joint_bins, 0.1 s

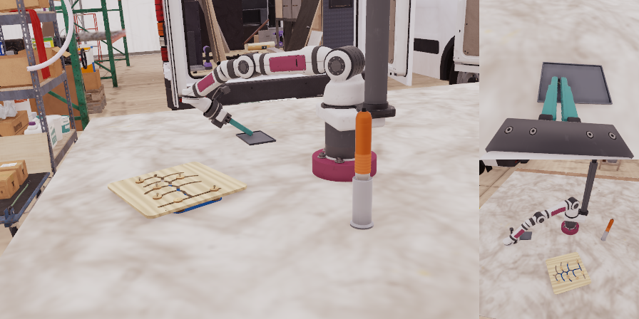R joints 48 87 32 -80 117 -86, 185 -444 18, -78 -11 -61, -13 99 0, 6. Camera 439 1155 443, -13 -94 -31, -99 15 -6

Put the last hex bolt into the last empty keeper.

127 117 145 135 119 139 17
